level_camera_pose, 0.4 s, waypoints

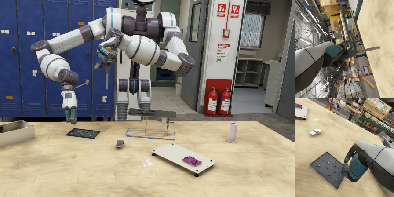R -349 472 1285, 12 99 1, 10 0 -99, 0, tips 24 46 133, 27 70 135, 9 54 93. L -127 134 1171, 61 41 -68, 71 10 70, 0, tips 84 -118 98, 31 -50 97, 8 -46 75. Base. Camera 532, 2 24 97, 100 -6 0
R413618571512599501510500401000t500500500i500500500m500500500 L468533543561541432571510570000t500500500i500500500m500500500 B500500500

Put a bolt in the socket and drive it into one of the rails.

R422626577512599497472501404000i500501500 Lt500500501i501500495m500498496
